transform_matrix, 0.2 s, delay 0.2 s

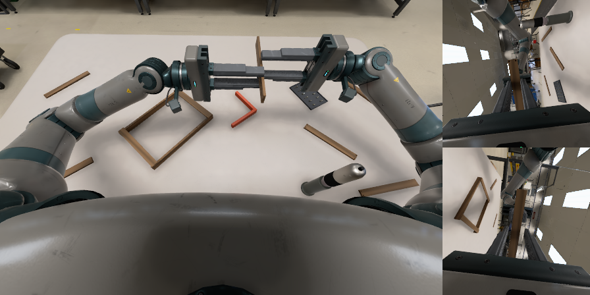R 479 -99 283, 1 100 -1, 0 1 100, 44. L 438 -80 281, 0 -100 0, 0 0 -100, 24. Base. Camera 115 1 568, 42 1 -91, 2 -100 0
right matrix: -1.000 0.001 0.010 0.479 0.010 0.008 1.000 -0.099 0.001 1.000 -0.008 0.283; gripper: 0.044
left matrix: -1.000 -0.002 -0.003 0.438 0.003 -0.004 -1.000 -0.080 0.002 -1.000 0.004 0.281; gripper: 0.024
base: 0.000 0.000 0.000

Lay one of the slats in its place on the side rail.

right matrix: -1.000 0.001 0.012 0.479 0.012 0.008 1.000 -0.096 0.001 1.000 -0.008 0.283
left matrix: -1.000 -0.001 -0.003 0.438 0.003 -0.004 -1.000 -0.081 0.001 -1.000 0.004 0.281; gripper: 0.014
